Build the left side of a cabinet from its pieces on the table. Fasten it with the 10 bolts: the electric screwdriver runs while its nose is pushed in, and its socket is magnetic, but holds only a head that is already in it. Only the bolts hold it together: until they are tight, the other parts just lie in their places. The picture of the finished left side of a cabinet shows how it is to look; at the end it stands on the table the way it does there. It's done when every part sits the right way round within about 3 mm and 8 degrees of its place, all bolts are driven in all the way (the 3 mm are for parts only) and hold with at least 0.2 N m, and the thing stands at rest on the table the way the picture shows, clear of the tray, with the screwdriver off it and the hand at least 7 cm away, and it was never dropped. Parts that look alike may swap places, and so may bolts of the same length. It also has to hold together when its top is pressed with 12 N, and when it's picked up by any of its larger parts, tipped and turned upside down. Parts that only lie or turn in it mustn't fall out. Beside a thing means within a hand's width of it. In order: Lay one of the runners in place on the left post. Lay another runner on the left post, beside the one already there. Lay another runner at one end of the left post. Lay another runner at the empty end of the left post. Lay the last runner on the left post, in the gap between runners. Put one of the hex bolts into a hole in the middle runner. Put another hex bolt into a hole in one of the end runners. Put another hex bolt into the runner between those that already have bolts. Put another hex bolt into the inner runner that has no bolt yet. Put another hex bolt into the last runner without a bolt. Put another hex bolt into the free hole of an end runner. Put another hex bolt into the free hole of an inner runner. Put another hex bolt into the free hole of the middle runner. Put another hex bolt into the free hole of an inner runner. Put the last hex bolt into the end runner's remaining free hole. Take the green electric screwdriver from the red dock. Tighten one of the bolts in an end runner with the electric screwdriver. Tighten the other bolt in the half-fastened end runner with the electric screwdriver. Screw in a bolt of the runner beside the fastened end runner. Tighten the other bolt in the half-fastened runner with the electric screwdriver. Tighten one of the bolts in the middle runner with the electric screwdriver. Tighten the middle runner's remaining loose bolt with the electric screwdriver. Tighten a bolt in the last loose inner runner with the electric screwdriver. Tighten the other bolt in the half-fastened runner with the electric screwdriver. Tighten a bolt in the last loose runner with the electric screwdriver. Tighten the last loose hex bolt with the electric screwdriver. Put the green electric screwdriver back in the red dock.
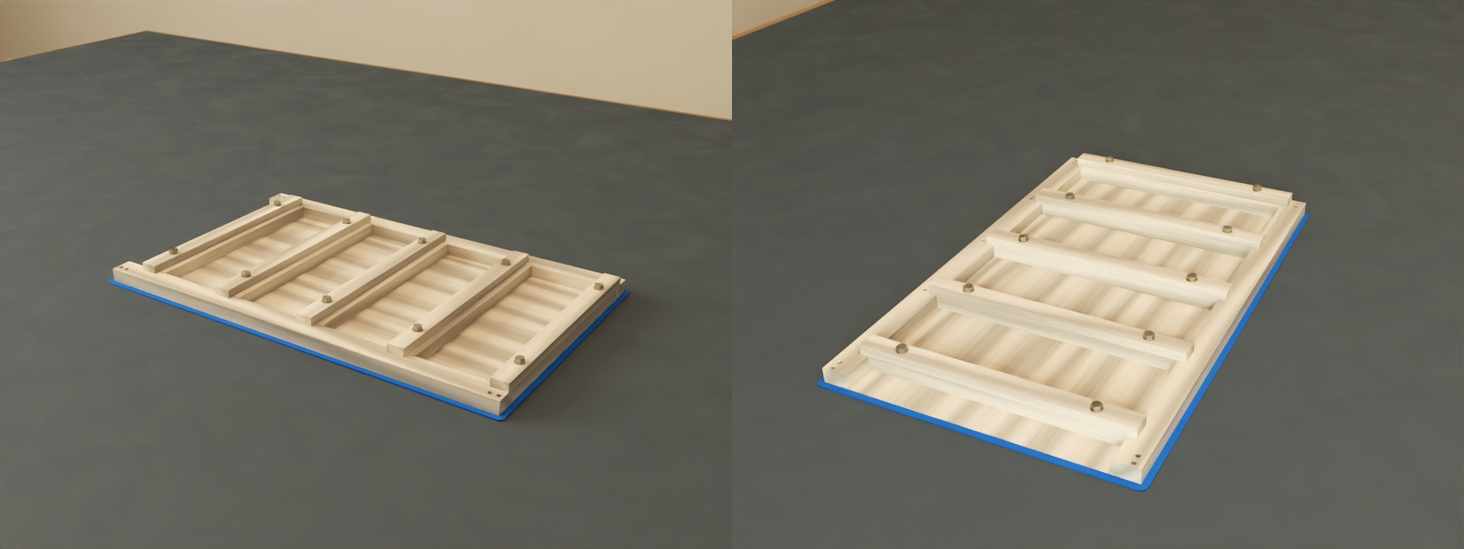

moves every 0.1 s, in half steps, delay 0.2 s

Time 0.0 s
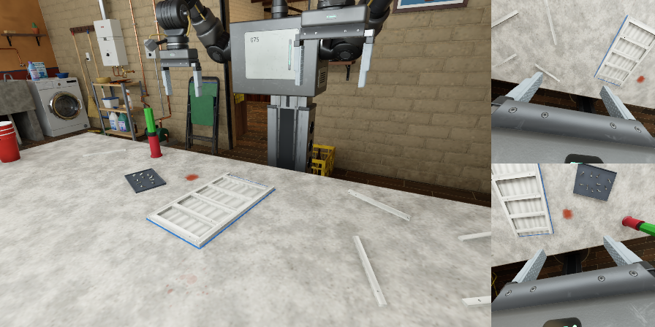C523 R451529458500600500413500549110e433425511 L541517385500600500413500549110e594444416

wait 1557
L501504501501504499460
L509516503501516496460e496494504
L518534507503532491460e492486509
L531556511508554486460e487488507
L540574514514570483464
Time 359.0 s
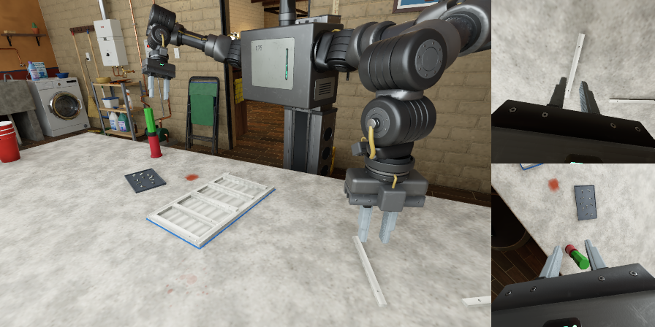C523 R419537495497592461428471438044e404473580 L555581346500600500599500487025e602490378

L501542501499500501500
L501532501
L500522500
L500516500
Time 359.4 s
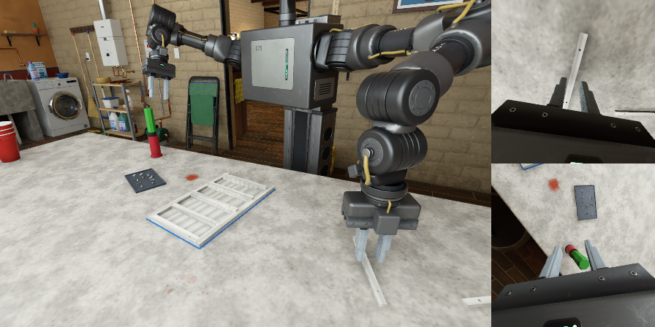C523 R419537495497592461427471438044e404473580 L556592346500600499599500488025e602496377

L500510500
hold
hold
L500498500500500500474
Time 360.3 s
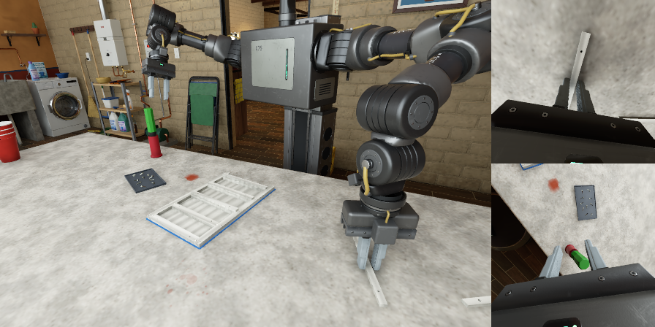C523 R419537495497592461428471438044e404473580 L556596346500600499599500488011e601498377

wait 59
R501500499500500500490
R508502491494496500500 L500494500
R518508479489490500500 L499486501
R537518460479480502500 L490474510504504501500
R556524440469470503500 L479464521511508503500
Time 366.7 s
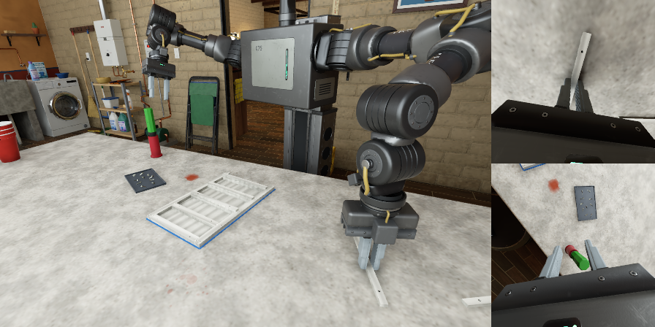C523 R420537495497592460428470437044e404473580 L556596346500600499599500488010e601497377

R569528425460464506500 L458462540523518508500
R574530416455462506500e483568477 L440468561534526511500
R577532413452464509500 L423472575541532515500e452498489
R577532413451466510500 L417472581543534520500
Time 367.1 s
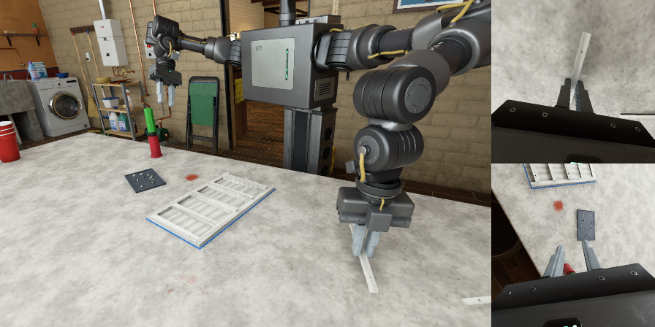C523 R430541484503583444441456432034e401482578 L552590350497600507598504482010e600495377

R577532416449468514500 L418472582544534524500
R582530415448470516500 L413466583544534527500
R580532416448474519500e511648460 L414470584543532531500
R576530418446478520500 L418470585541530532500
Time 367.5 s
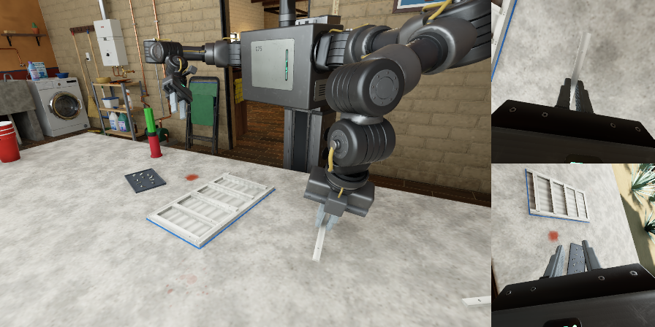C523 R445548467514562423461432438034e398500571 L536584366490593535590523464010e590495375

R573528420445480522500 L421470585541528535500
R572530422445484522500e561672464 L421468585541526538500
R567528423445488522500 L417468584541524541500
R565528429446492523500 L417468581538522541500
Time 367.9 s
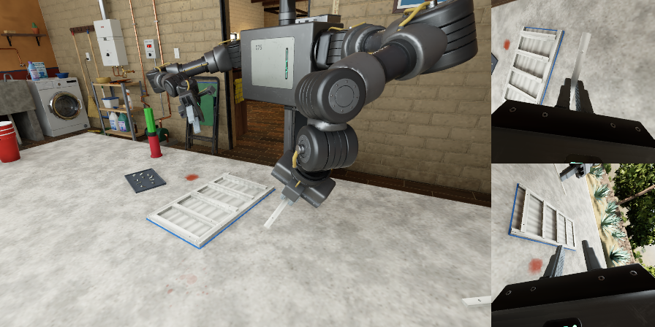C523 R460554450522535409481410461034e403530562 L520578383483576563574552457010e580497374

R553522446456496519500 L418468580540520542500
R539514463469498514500 L418464580540518545500
R518506482482500507500 L418464580538514546500
R507502493 L420466575537510545500
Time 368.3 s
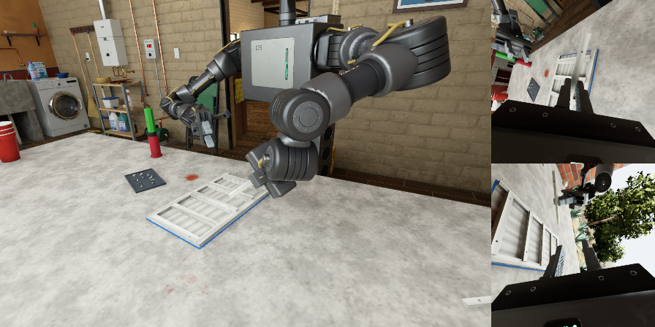C523 R473560436526507404497400492034e417557554 L504571399478551583549580465010e571504374

L421466574537508545500
L424466568536504544500
L440474556528500537500
L458482540520498525500
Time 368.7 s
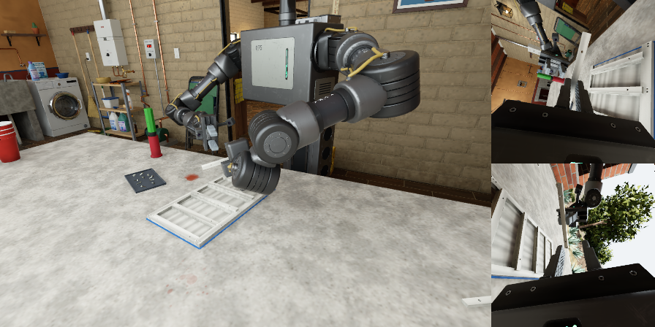C523 R476560433526500404500400500034e421562553 L488564415475520595519597485010e564517376

L478490523511498514500
L492496509
hold
hold
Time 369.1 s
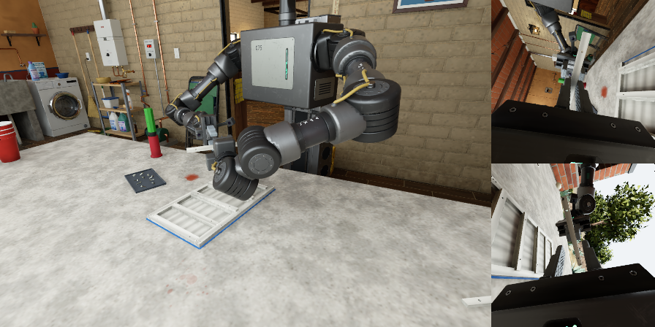C523 R476560433526500404500400500034e421562553 L479560424474501596500600499010e560528379

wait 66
R499500501 L499500499499500501500
R496498513503500500500 L494504494492500503500
R487496527506500497500 L490512487482502504500
R471490550516502493500e462460541 L479522476465502507500
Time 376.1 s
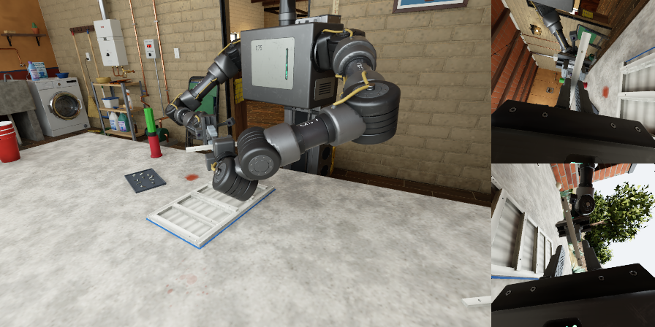C523 R476560433526500404500400500034e421562553 L478560424473500596499600500010e560529379

R451484567527504487510 L472532463449504512500
R437474575541506481500 L464538454438508514500
R428468575552508476500 L464538448434512516500
R423466575558514476500 L464540445432514515500
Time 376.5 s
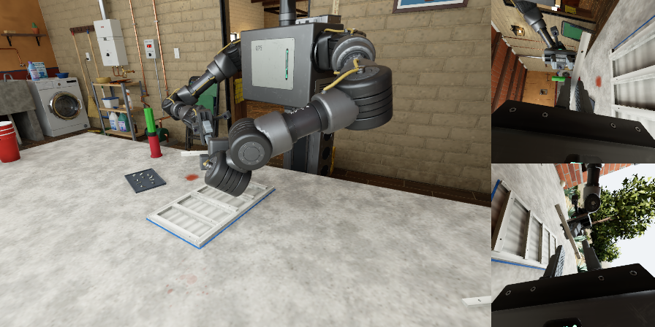C523 R470559442525508404495401490034e414555560 L475564419474519595494598479010e554519378

R420468575559518477500e444314537 L464540442432516512500
R421468577558522478500 L466540441434520510500
R421468580556526480500 L466536441434524507500
R420470581556530480500 L467536442434526505500
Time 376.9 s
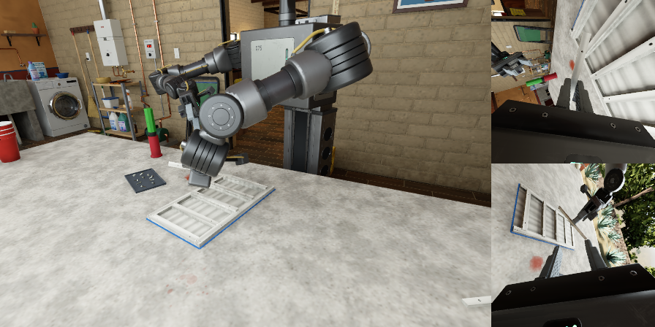C523 R456552457521539410477413457044e401524570 L467572408478557579480577439010e541502381

R417468581556534483500e506362525 L466534441434528505500e428460547
R417466581555538487500 L467536439435530500500e427482551
R420464581554540488500 L469536438438532498500e424500557
R421466582551540491500 L467534439439534493500e423514561
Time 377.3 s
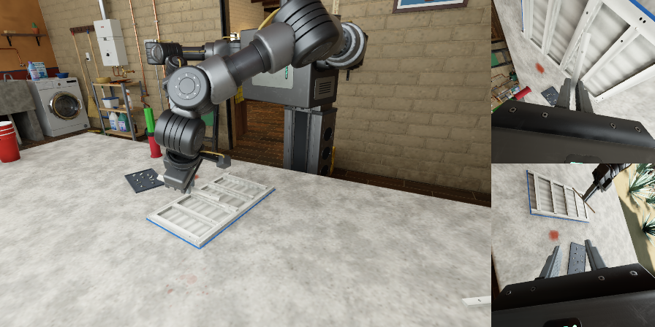C523 R440546473512566426455437436044e399495577 L461580396486586550464543417010e527491389

R425468578545540494500 L467528445443532492500e427524563
R442476564537532497500 L476524459456524490500
R459480544527522498500 L483516472470516493500e458524540
R480494523514512500500 L494512486484508496500
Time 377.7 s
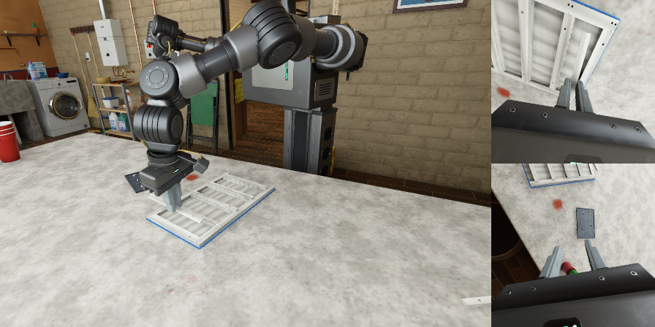C523 R425539489501587450434463435044e402478581 L454586383496599513446509416010e512493401

hold
hold
R500498500
hold
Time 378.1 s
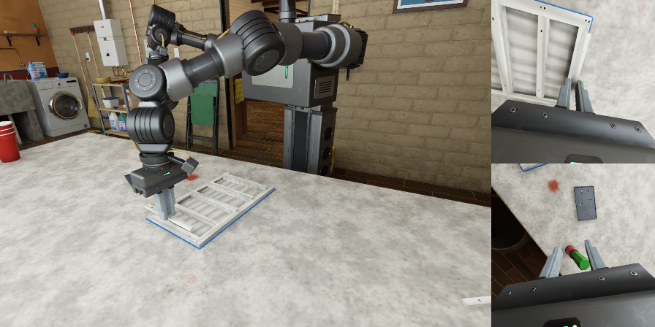C523 R419537495497592460427471438044e403473581 L452588379500600499440499420010e506496406

hold
hold
hold
hold
hold
L500500500
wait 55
L500500500
L503506497
L507514493
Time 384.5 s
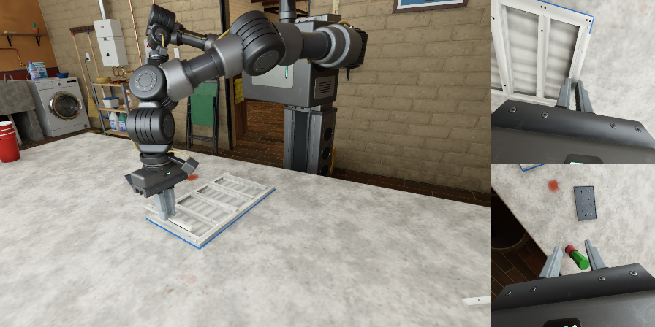C523 R419537495497592460427471438044e403473580 L452588379500600499440499420010e506496406

L514520489e506522491
L515522487
L511520491
R501502501 L504516496e500522500
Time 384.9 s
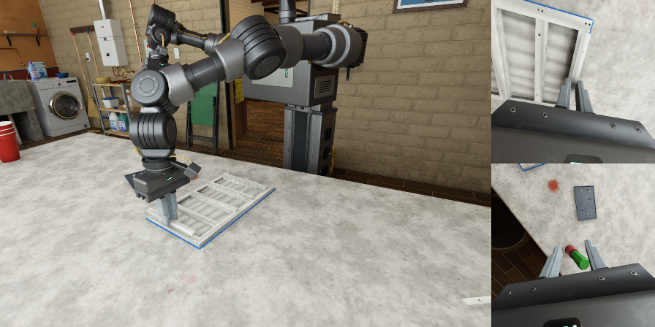C523 R419537495497592460427471438044e403472580 L453591378500600499440499420010e507498405

L500508500
L500506500
L500504500
hold
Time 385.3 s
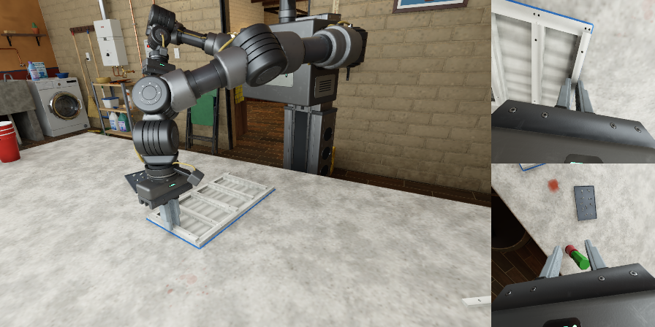C523 R419537495497592460427471438044e403472580 L454593377500600499440499420010e507502405

L500504500
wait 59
L500502500
L500502500500500500515
hold
hold
hold
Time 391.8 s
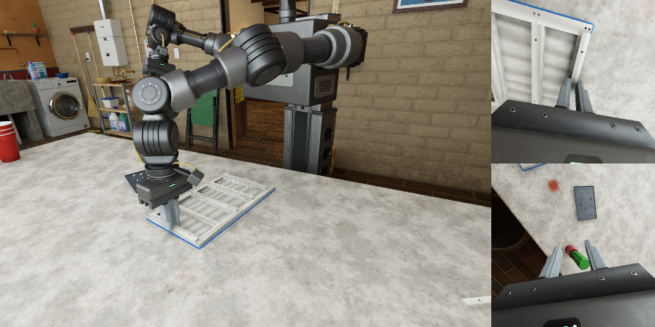C523 R419537495497592460427471438044e403472580 L454594377500600499440499420010e507502405

hold
hold
L500494500
L500488500
L504476501500494500500
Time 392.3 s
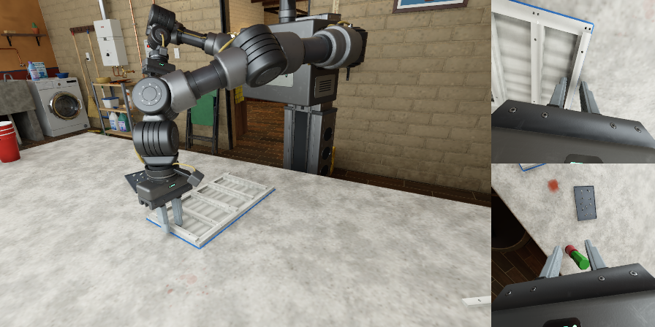C523 R419537495497592460427471438044e403472580 L454594377500600499440499420025e507503405

L509462506501482501500
L517452514501464504518
L530448521501442507500
L537444528504426510500
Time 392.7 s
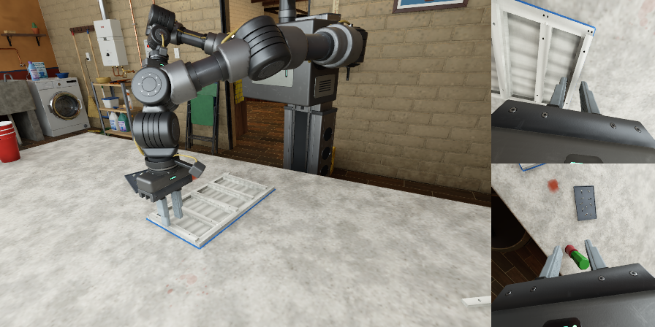C523 R419537495497592460427471438044e403472580 L455588378499600499447499415025e509499403

L540442531506416511500e586464439
L540444531507414513500e582456451
L541448532510414513500
L544448532514414511500e576470463
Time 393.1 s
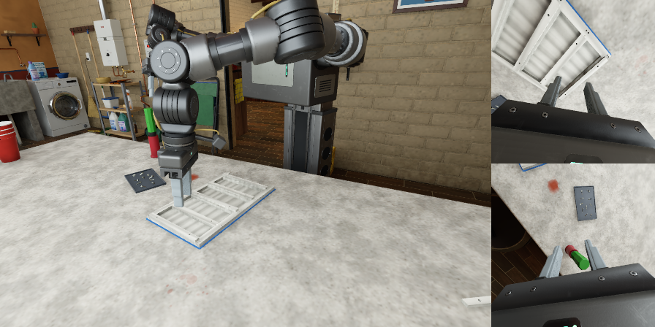C523 R419537495497592460427471438044e403472580 L462577383492600500495499400043e524492390

L545446531516412510500e572464470
L545448531516414510500
L544452532518414510500e569482478
L541448529520414511500e566470484
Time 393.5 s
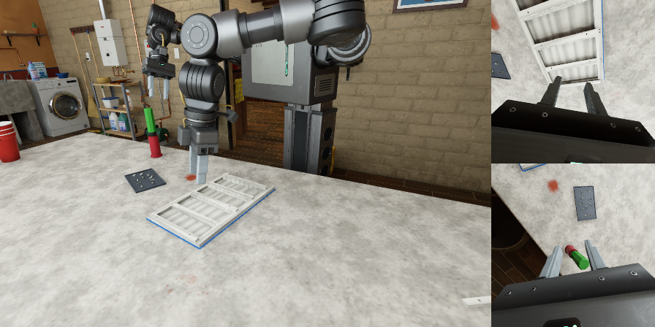C523 R419537495496592460427471438044e403472580 L471566389484599500552509415043e539484383

L541448529521414510500
L543446531524416510500
L544448532527416510500e564486490
L543448531527418510500
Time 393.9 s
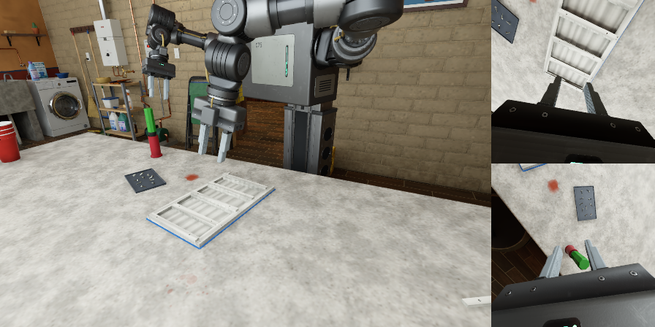C523 R419537495497592460427471438044e403472580 L479556396475597501589523460043e553479379

L543448534528418508500
L543450534530420507500
L541450532531424508500
L534458525527434507500e547484501
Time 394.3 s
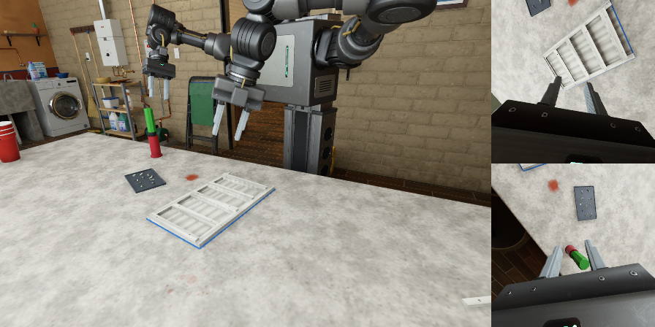C523 R419537495497592460427471438044e403472581 L488545402467594502593532519043e565476377

L526468517520452506500
L514482511513472501500
hold
L500500500503498500500
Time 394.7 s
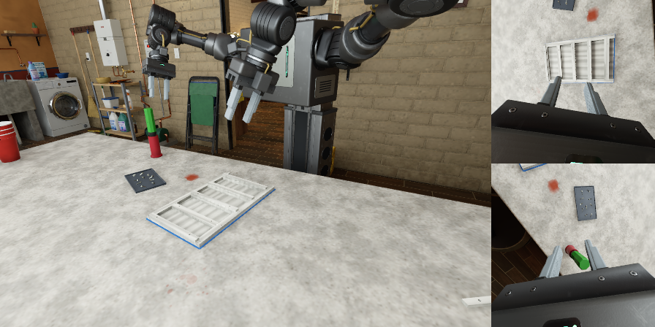C523 R420537495497592460427471438044e403472581 L494537406461592503575530559043e575474377

L499500499
hold
hold
hold
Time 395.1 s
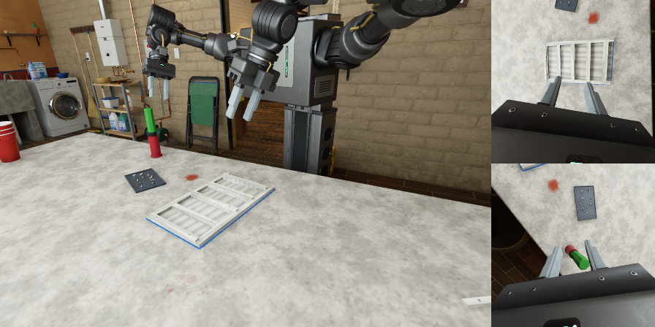C523 R419537495497592460427471438044e403472581 L494537407461592504573529562043e576474377

hold
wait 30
R501500499 L503500500 B500500505
R504500487500496500500 L514500494500496500500 B500500518
R510500465500492500500 L534500486500492500500 B500500536
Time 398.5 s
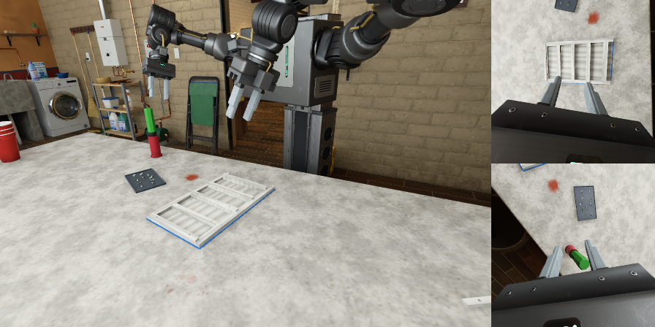C523 R419537495497592460427471438044e403472581 L494537407461592504573529562043e576474377

R521498442501488501500 L556500477500488500500 B500500552
R528498435501486501500 L566502476500486500500 B500500560
R527498448500488500500 L558500484500488500500 B500500563
R515500476500494500500 L531500497500494500500 B500500556
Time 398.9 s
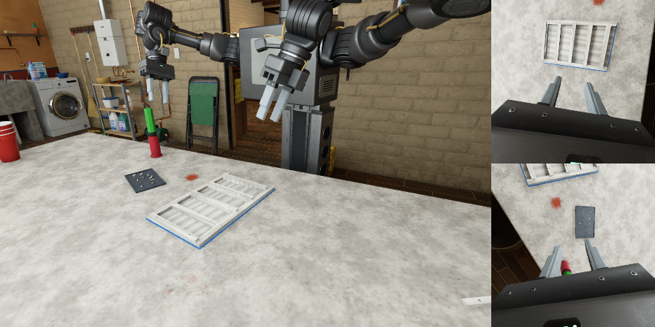C523 R427537473503592461439471426044e399472561 L517537399461592496561529574043e596475381

R497500506500500500500 L497498506500500500500 B500500543
R479500530500506500500 L465498507500506500500 B500500527
R465500547499512499500 L442498505500512500500
R462502553499514499500e483502562 L435500506501514499500e438482483
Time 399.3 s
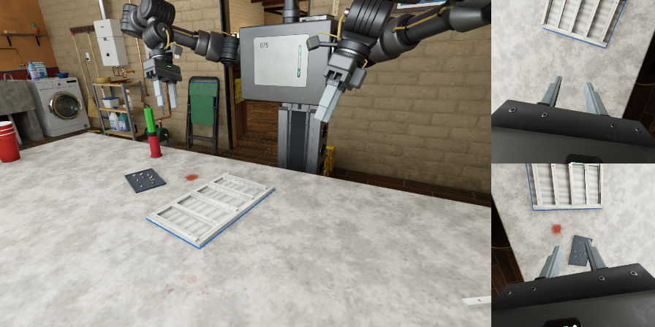C523 R440537452510592463454471416044e398471528 L542537395462592489546529584043e627476393

R468502547500512500500 L443500506499512499500
R482500530500508500500 L466498506
R496498513 L487500501
R501498504 L496500499501502501500
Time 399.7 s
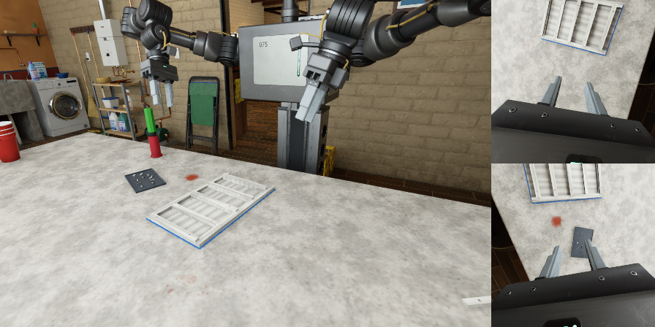C523 R434537460508592461448471420044e395472536 L531537397462592492553529580043e618473391

hold
L499500501
hold
hold
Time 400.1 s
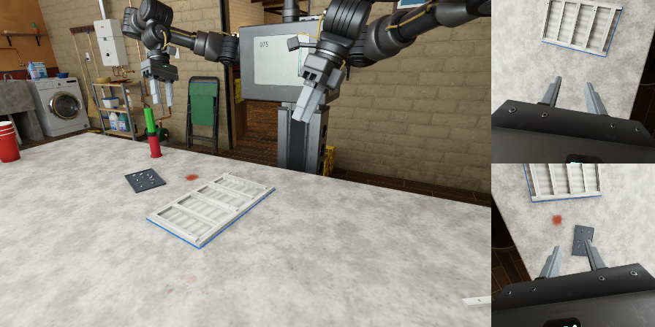C523 R434537461508592461447471420044e395472539 L530537396461592493554529579043e616473390

hold
hold
hold
hold
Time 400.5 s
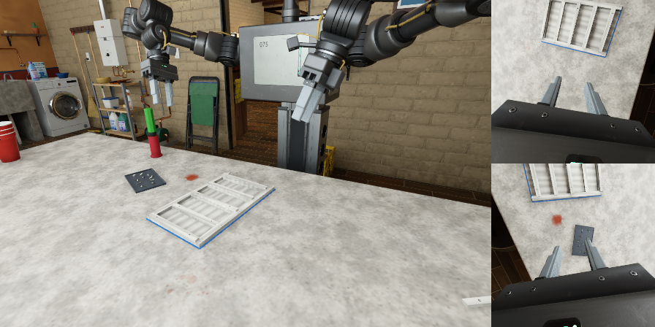C523 R434537461508592461447471420044e395472539 L530537397461592493554529579043e616473390

hold
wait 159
L508504491501498499500
L521510481503496497500e518502504
L541518464504490496500e535500510
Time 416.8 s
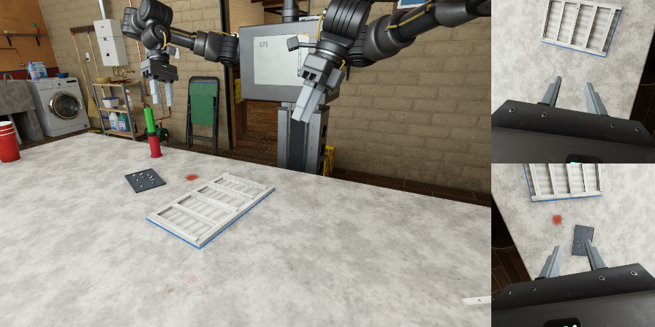C523 R434537461508592461447471420044e395472539 L530537396461592493554529579043e616473390

L559524446507486493500
L573530435508482491500
L579534432510480490500e547510515
L580536427508480489500
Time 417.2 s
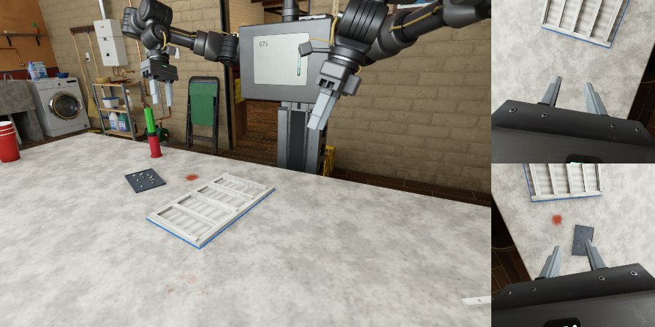C523 R434537461508592461447471420044e395472538 L539541388465594494549523584043e622474392

L580534427507480487500e533506513
L580538427507478487500e526506511
L580538427506478489500e518500510
L583538427506478489500
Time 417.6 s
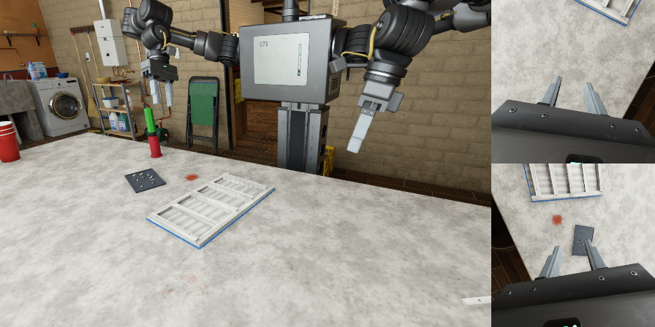C523 R434537461508592461447471420044e395472539 L555548374473596496538515591043e631477394

L584536429506480489500
L586540427506480489500
L584540426506478489500
L584540423504478487500e484510490
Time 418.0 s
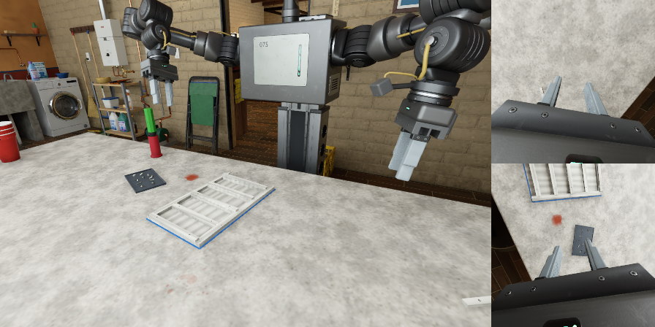C523 R434537461508592461447471420044e395472539 L571556359481598497525508596043e634479396

L586540422504478487500
L583536422501478487500
L580534425501478487500
L575532427501480487500
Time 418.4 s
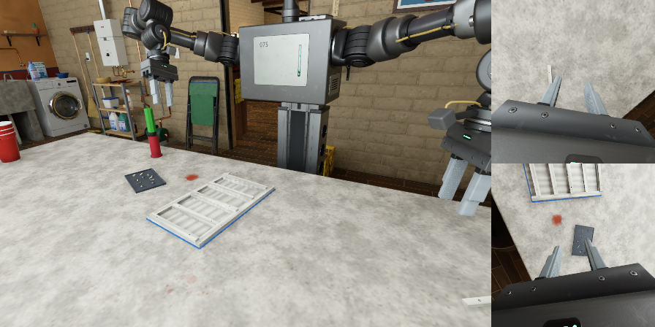C523 R434537461508592461447471420044e395472539 L589564344489599499511502599043e632482394

L573532432501480487500
L558528445501484490500
L542520460501488493500
L521512479500494494500
